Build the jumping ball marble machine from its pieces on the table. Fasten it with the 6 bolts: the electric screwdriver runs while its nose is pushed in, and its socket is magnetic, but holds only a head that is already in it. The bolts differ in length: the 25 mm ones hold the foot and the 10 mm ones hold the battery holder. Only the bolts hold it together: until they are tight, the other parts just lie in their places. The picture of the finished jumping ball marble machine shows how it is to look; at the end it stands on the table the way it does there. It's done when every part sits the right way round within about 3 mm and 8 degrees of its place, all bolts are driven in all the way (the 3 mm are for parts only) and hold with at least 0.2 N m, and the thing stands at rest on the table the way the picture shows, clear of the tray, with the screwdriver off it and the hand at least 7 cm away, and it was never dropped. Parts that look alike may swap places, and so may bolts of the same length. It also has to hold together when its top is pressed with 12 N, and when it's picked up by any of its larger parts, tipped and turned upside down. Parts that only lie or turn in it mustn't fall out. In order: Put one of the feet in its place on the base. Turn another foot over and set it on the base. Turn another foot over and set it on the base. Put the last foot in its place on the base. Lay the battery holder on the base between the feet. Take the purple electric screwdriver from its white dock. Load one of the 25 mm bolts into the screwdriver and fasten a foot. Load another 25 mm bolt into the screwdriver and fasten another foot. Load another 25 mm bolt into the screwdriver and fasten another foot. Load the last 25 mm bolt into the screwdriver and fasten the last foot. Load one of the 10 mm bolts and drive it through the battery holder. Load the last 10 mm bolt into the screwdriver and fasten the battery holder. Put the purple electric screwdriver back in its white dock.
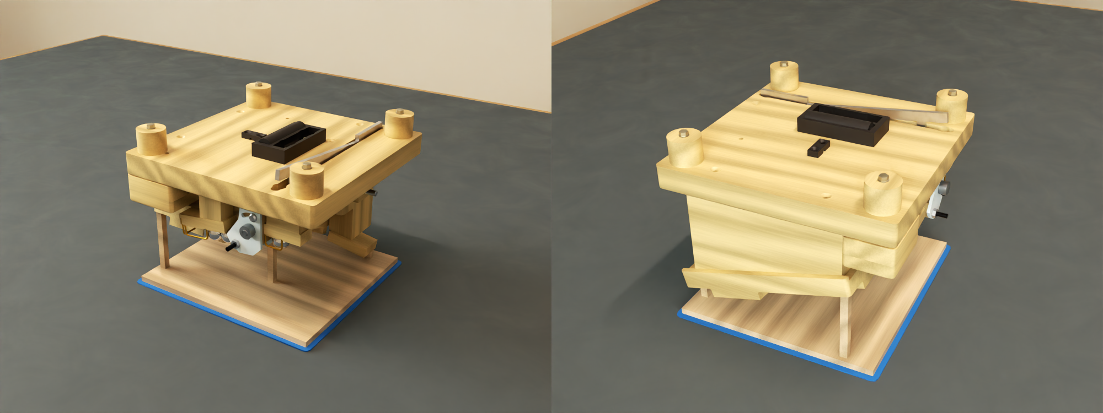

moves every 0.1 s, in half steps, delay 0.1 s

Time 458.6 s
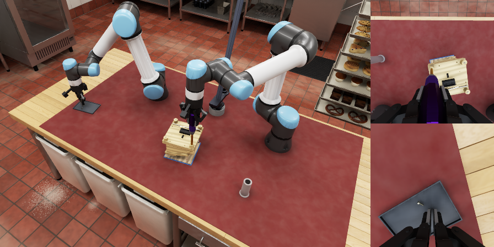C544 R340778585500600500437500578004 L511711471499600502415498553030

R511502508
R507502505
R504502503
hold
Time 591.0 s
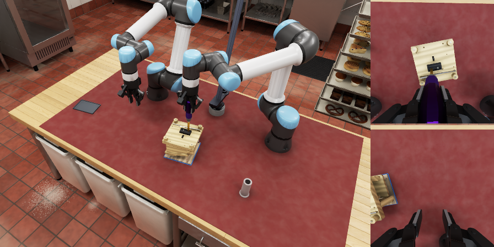C544 R436727526501600501415500552040 L508714497499600501415498552030

hold
L502510500
hold
L500508500
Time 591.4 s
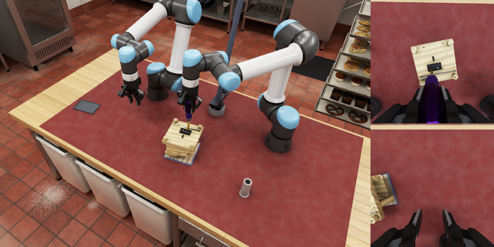C544 R436727526501600501415500552040 L508714497498600501415498552030

hold
hold
L500510500
hold
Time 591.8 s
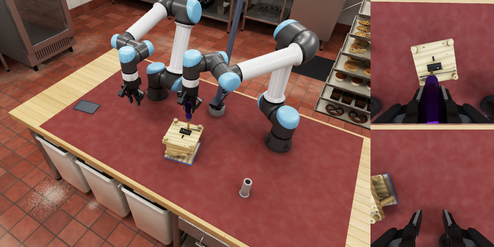C544 R436727526501600501415500552040 L508714497499600501415498552030

hold
hold
hold
hold
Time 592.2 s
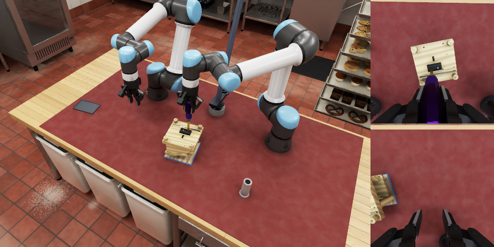C544 R436727526501600501415500552040 L508715497499600501414498552030

hold
hold
L500510500
hold
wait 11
